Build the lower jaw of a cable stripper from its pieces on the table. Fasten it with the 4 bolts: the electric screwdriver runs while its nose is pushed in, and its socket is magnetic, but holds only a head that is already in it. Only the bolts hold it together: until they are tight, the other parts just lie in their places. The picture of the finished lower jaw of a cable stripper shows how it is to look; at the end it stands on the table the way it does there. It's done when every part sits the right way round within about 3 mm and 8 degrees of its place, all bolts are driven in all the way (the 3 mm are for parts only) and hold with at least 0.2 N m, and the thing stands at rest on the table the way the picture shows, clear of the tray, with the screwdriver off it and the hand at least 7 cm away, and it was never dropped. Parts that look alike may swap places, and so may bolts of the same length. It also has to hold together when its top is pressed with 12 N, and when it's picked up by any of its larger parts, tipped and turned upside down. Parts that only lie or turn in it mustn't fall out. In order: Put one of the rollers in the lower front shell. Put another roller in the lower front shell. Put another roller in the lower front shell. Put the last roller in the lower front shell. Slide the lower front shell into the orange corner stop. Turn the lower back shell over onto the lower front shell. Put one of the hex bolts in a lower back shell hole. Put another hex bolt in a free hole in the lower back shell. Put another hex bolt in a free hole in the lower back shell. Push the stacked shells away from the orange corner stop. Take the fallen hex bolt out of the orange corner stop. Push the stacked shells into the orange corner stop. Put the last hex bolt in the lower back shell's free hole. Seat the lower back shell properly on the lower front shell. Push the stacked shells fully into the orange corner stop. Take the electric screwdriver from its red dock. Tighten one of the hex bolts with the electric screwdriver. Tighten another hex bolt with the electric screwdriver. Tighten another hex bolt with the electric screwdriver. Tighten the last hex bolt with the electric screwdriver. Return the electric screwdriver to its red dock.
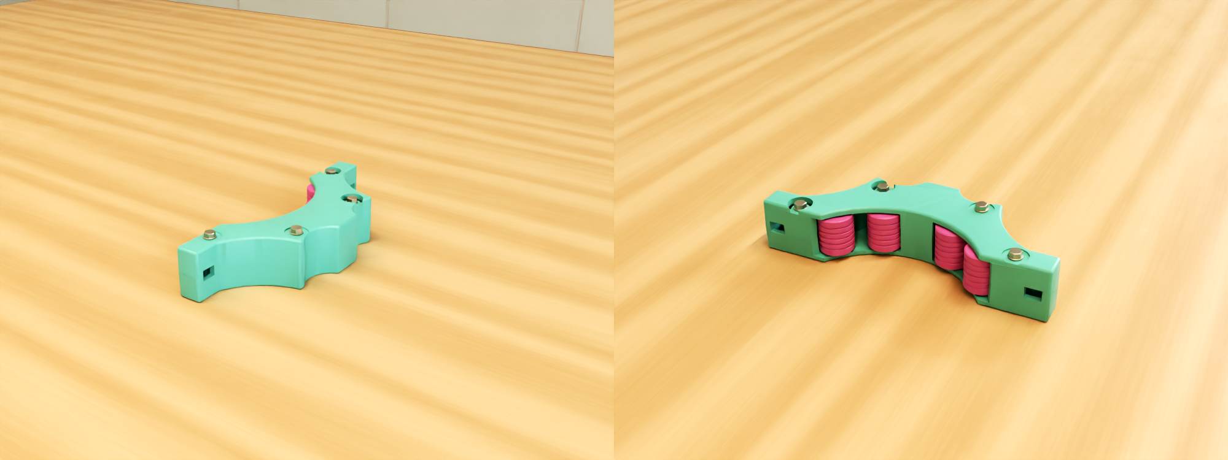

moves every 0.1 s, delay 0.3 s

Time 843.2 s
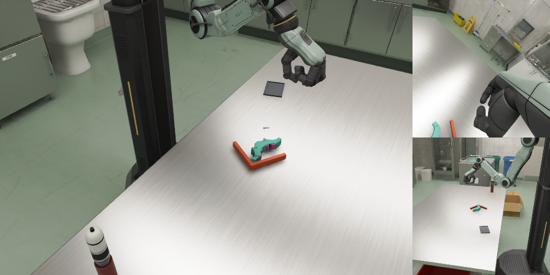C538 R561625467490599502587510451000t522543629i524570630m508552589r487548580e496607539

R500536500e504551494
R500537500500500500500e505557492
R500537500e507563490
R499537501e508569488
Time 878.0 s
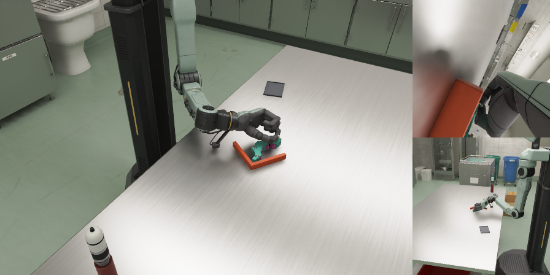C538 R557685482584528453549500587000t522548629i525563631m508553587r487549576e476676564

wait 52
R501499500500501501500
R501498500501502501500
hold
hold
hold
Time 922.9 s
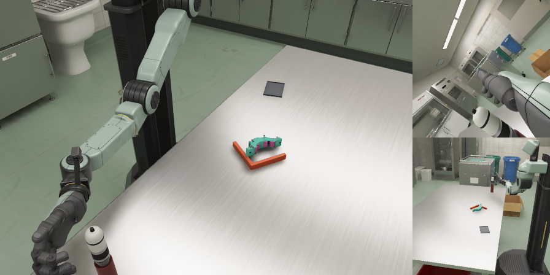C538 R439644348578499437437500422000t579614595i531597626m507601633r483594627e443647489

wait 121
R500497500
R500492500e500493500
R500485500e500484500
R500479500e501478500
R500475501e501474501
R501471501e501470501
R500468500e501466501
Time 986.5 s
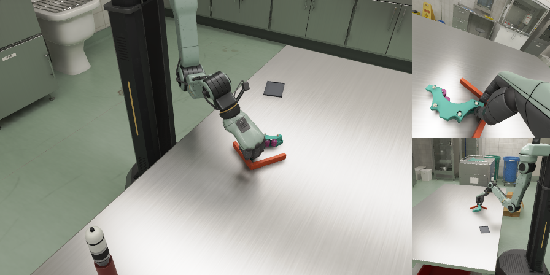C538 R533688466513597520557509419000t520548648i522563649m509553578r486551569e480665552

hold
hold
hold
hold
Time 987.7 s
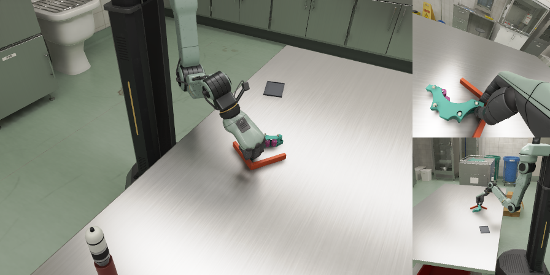C538 R533688466513597520557509419000t520548648i522563649m509553578r486551569e480665552

hold
hold
hold
hold
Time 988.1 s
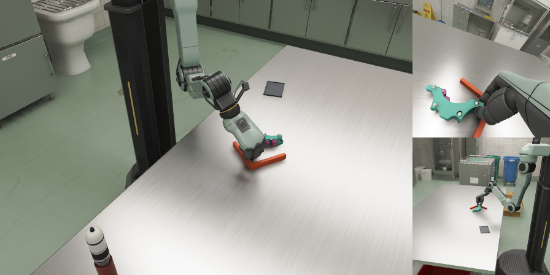C538 R533688466513597520557509419000t521548648i522563649m509553578r486551569e480665552

hold
hold
hold
hold
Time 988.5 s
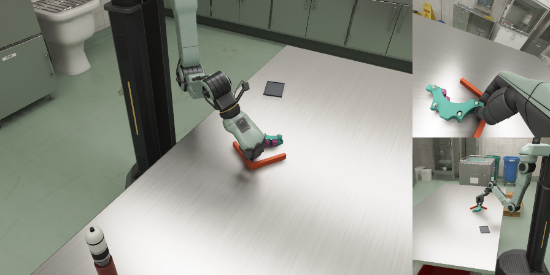C538 R533688466513597520557509419000t521548648i522563649m509553578r486551569e480665552

hold
hold
hold
hold
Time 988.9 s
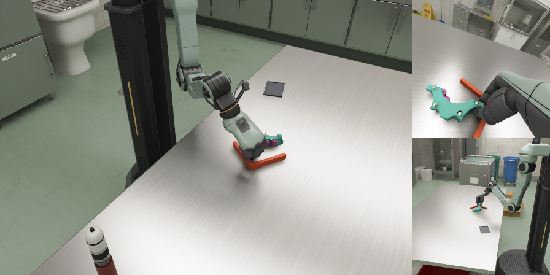C538 R533688466513597520557509419000t521548648i522563649m509553578r486551569e480665552

hold
Rt501502500i500499500
Rt500499500i500501500
hold
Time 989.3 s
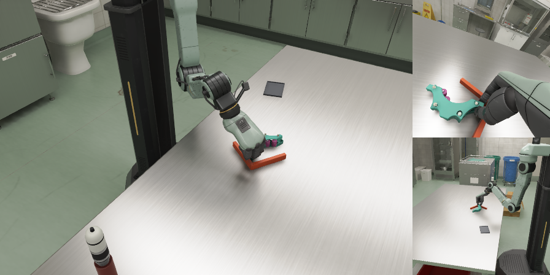C538 R533688466513597520557509419000t521548648i522564649m509553578r486551569e480665552

Rt500499500i500501500
Rt500498500i500501500
Rt500497500i499503500
Rt500492500i499507500m500500502r500499502
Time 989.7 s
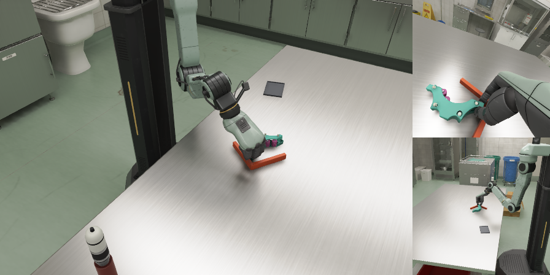C538 R533688466513597520557509419000t520547648i522564649m509553578r486551569e480665552

R500501500t500486501i498513501m500499506r500498505
Rt500485501i499510501m500500505r500498507
Rt499493501m499500507r500499506
Rt499500500i500501500m499500506r500499505
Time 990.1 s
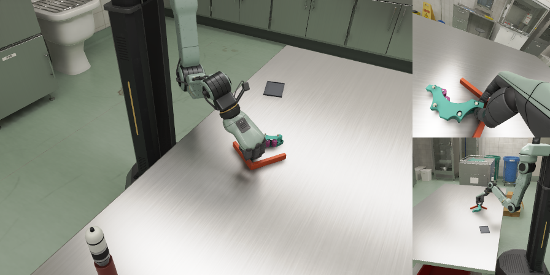C538 R533688466513597520557509419004t520540648i521572649m509553581r486550572e480665552

hold
Rt500502500
Rm500500501
hold
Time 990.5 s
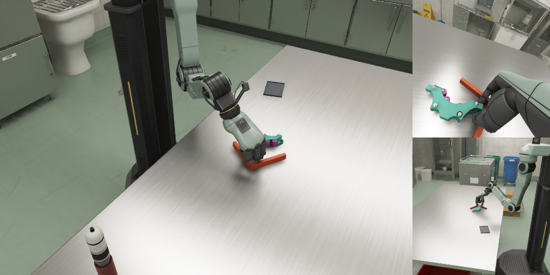C538 R533688466513597520557509419011t519534649i521577650m508553589r486548579e480665552

Rr500500501
hold
hold
hold
hold
hold
hold
hold
hold
hold
hold
hold
hold
hold
hold
hold
hold
Ri499501500
hold
hold
hold
Ri500501501
hold
hold
hold
Ri499501500
hold
hold
hold
hold
Ri500501499
hold
hold
hold
Ri499502501
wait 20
R500497500
R500494500
R501488501499500500500
R502483504498499500500t500499500
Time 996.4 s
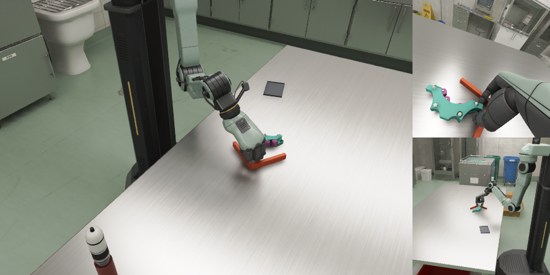C538 R533688466514597520557509419012t519534649i520578650m508553589r486548580e480665552

R505480511496498502500t500495500i500504500
R509481519493497504500t500492500i499507500
R513487526489495505500t500492500i499508500
R515494531487494505500
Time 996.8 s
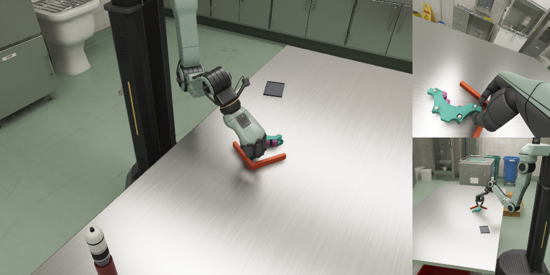C538 R534682468513597518558507419013t519534649i520579650m508553589r486548580e481665552

R514503529488495504500
R510510523491497503500
R505511513495498502500
R501509506498499501500
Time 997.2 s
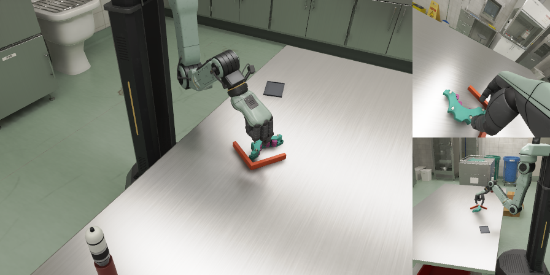C538 R539677479505600501563498423025t519525649i519587650m508553589r486548580e478667565

R500505502
hold
R500500500
hold
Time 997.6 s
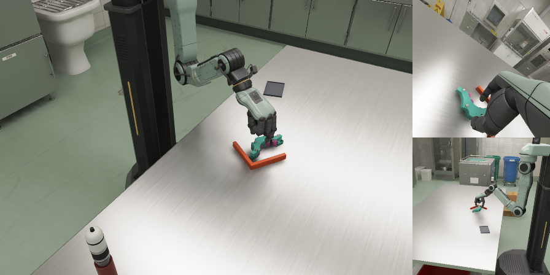C538 R541681484502600494565494424026t519525649i519588650m508553589r486548580e475667570

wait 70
R500503501
R500505501
R499509501
R499511500
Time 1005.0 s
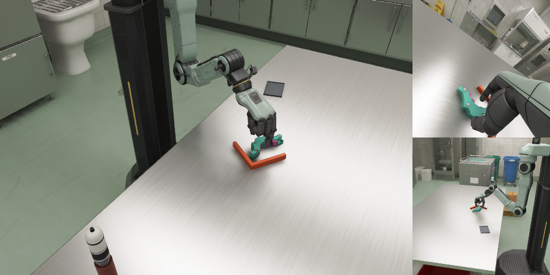C538 R541682484502600495565494424026t519525649i519588650m508553589r486548580e475667571

R499509500
R500506500
R500504500
R500501500
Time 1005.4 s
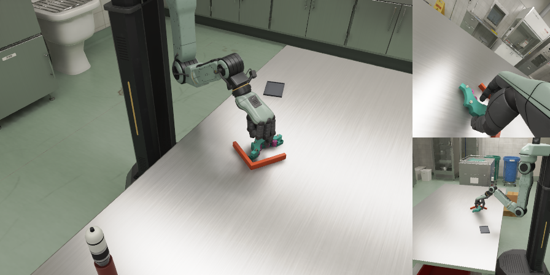C538 R541686484502600495565495424026t519525649i519588650m508553589r486548580e474667573

hold
Rt500502500i500497500
Rt501505499i501494499r500500499
Rt501509499i501491498m500500496r500500497
Rt500510498i501490498r501500496
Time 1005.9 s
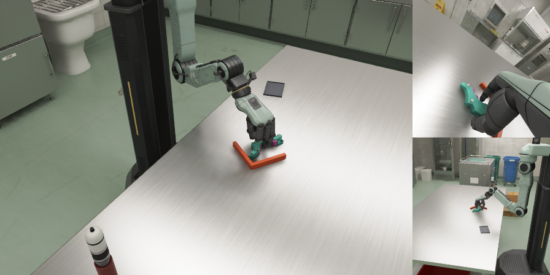C538 R541687484502600495565494424026t519525649i519588650m508553589r486548580e474667573

Rt500508499m500500496r501500496
Rt500507499i501494499m500500496r500500496
Ri500494499m500500496r500500497
Rt500506499i500494499m500500496r500500497
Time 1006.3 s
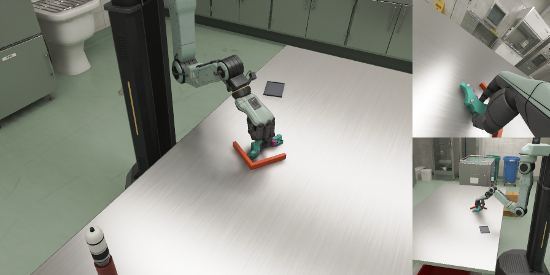C538 R541687484502600495565494424014t520533648i520580649m508553586r487548576e474667573

Ri501494499m500500496r500501497
Rt501507499m500500496r500501497
R500501500i501494499m500500497r500501497
Ri501493499m500501497r500501498
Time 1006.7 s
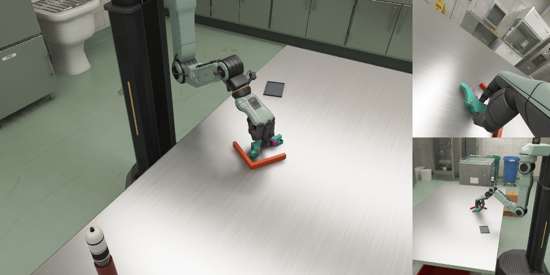C538 R541687484502600495565494424010t520536648i521576649m508553581r487548572e474667573

Rt501508498r500501498
Rt501509498i501492498r500502499
Rt501509498
hold
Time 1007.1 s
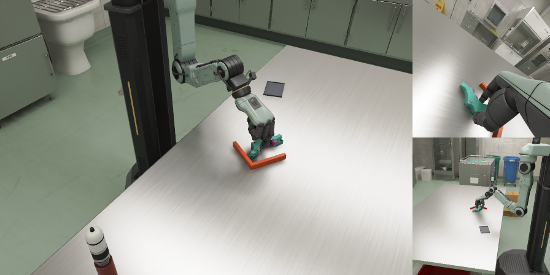C538 R541687484502600495565494424010t520536648i521576649m508554576r487550569e474667573

Ri501492498
hold
hold
Rt501509498
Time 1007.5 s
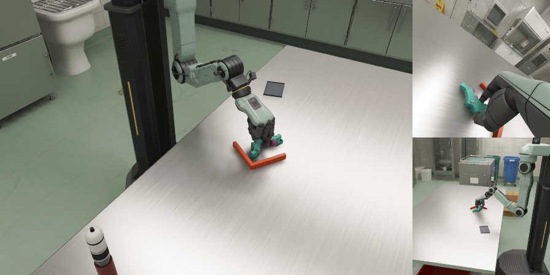C538 R541687484502600495565494424009t519536648i521576649m508554576r487552568e474667573

hold
hold
hold
hold
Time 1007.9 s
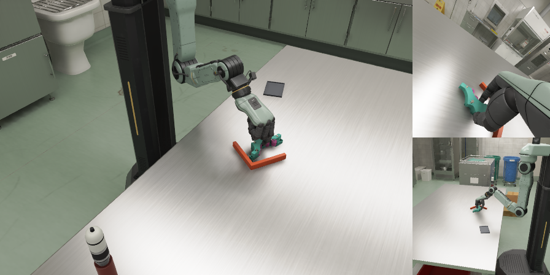C538 R541687484502600495565494424010t518536648i521576650m508554576r487552568e474667573

Rt502510498
Ri501492498
hold
Ri501491498
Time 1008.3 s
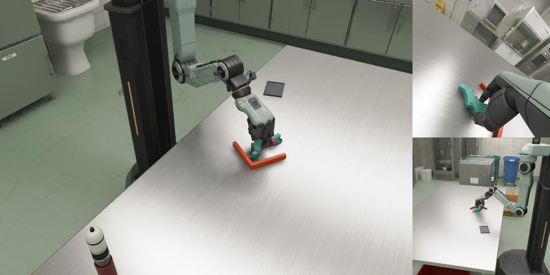C538 R541687484502600495565494424009t518536648i521575649m508554576r487552568e474667573

hold
Ri501491498
hold
hold
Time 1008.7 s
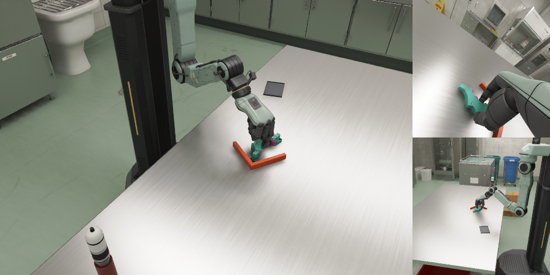C538 R541687484502600495565494424009t517537648i521576650m508554576r487552568e474667573

hold
hold
hold
hold
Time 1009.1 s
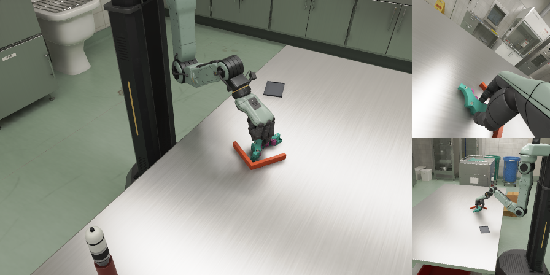C538 R541687484502600495565494425009t517537648i521576650m508554576r487552568e474667573

Rt503511497i501490497
hold
hold
Rt503511498
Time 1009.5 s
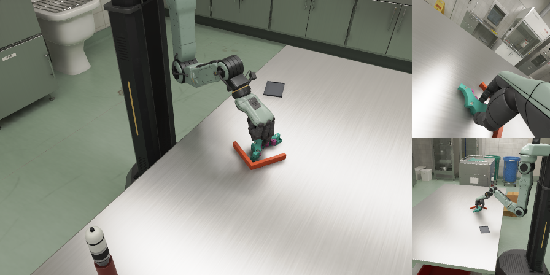C538 R541687484503600495565494424010t517536648i521576650m508554576r487552568e474667573

hold
hold
hold
hold
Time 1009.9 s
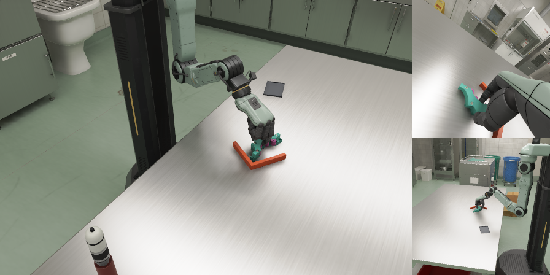C538 R541687484502600495565494424009t517536648i521575650m508554576r487552568e474667573

hold
hold
hold
hold
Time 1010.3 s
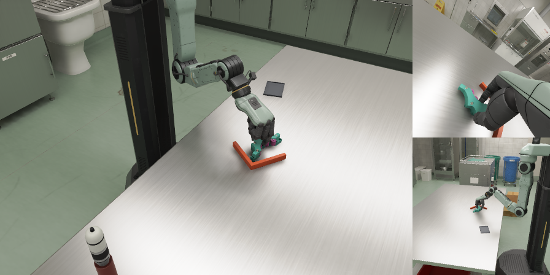C538 R541687484503600494565494424009t517536649i521575650m508554576r487552568e474667573

hold
hold
hold
hold
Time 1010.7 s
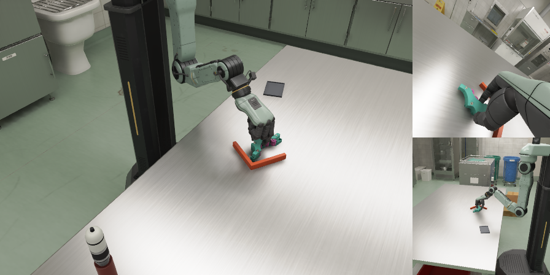C538 R541687484502600495565494424009t517536649i521575650m508554576r487552568e474667573

hold
hold
hold
hold
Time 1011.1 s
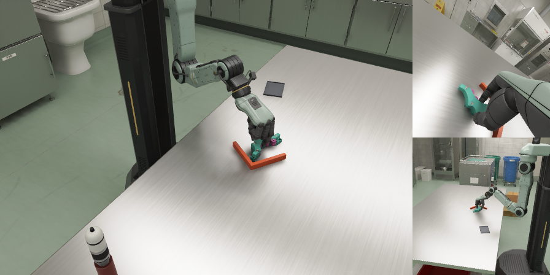C538 R541687484503600495565494424009t517536649i521575650m508554576r487552568e474667573

hold
hold
hold
hold
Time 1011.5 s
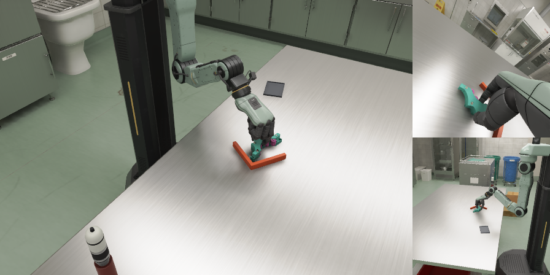C538 R541687484502600495565494424009t517536649i521575650m508554576r487552568e474667573

hold
hold
hold
hold
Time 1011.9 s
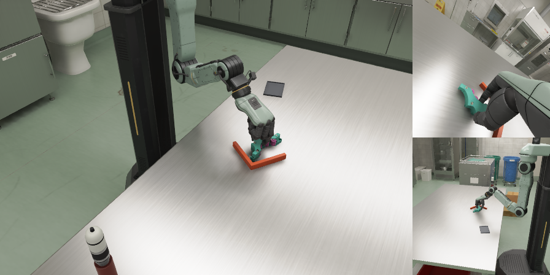C538 R541687484502600495565494424009t517536649i521575650m508554576r487552568e474667573

hold
hold
hold
hold
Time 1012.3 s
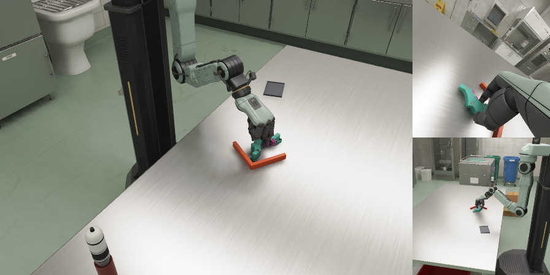C538 R541687484502600495565494424009t517536649i521575650m508554576r487552568e474667573

R500500500
hold
R500498500
R500497500501500500500
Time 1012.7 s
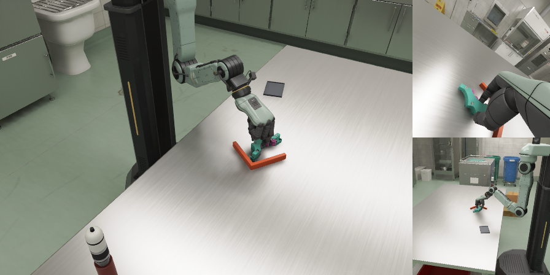C538 R541687484502600495565494424009t517536649i521575650m508554576r487552568e474667573

R500497500
R500497500501500500500
R500497500
R500497499501500500500
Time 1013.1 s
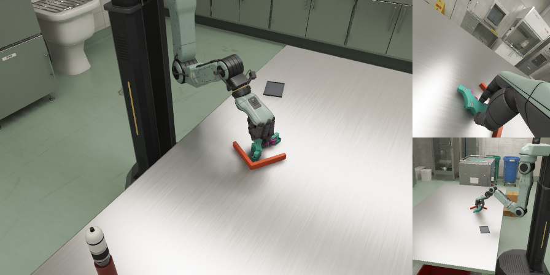C538 R541686484502600496565495424009t517536649i521575650m508554576r487552568e474667572

R500497499
R500497499501500500500
hold
R500500500501500501500
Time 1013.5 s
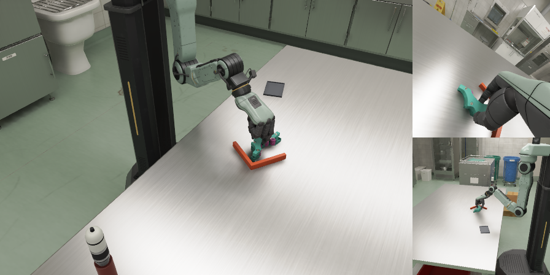C538 R541685484503600497565496424010t518536649i521576650m508554576r487552568e475667571

hold
R500502501
Ri500499500
Rt500501500i500499500
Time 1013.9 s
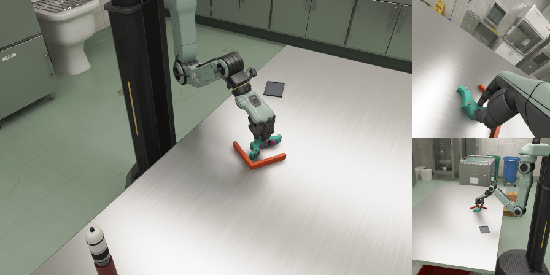C538 R541684484502600498565497424000t520545647i522567647m508554576r487552568e476667570

Ri500498500
Rt500502500
hold
Rt500502500i500498500
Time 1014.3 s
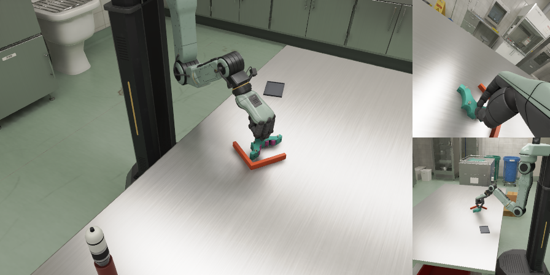C538 R541684484502600498565497424000t520547646i522566647m508554576r487552568e476667570

hold
hold
Rt500502500i500498500
hold
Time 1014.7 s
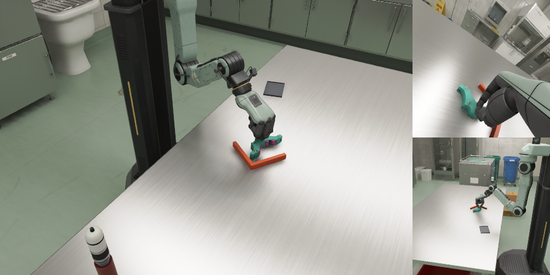C538 R541683484502600498565497424000t520549646i523564647m508554576r487552568e476667570

Rt500503499i500497499
hold
hold
hold
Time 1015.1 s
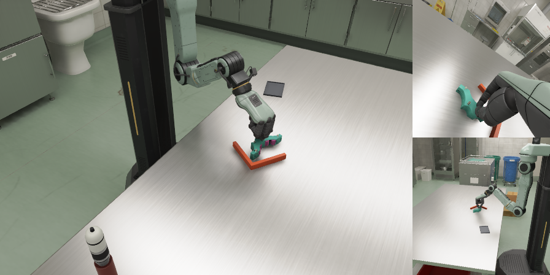C538 R541683484502600498565497424000t520550646i523563648m508554576r487552568e476667570

hold
hold
R500503500500500500500
hold
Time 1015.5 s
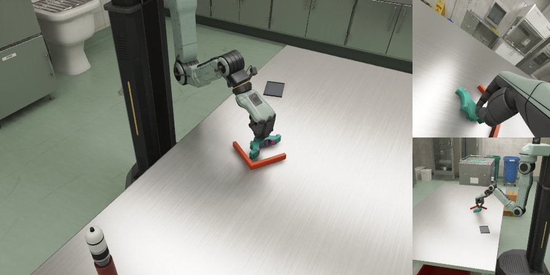C538 R541683484502600498565497424000t519551646i523563648m508554576r487552568e476667570

hold
hold
hold
hold
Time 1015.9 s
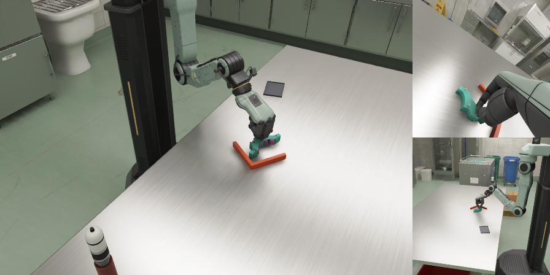C538 R541683484502600498565497424000t519550646i523563648m508554576r487552568e476667570

hold
hold
hold
hold
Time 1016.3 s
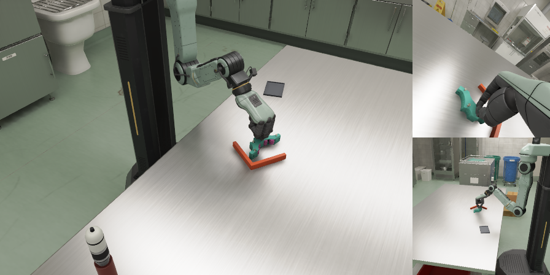C538 R541683484502600498565497424000t519550646i523563648m508554576r487552568e476667570

hold
hold
hold
hold
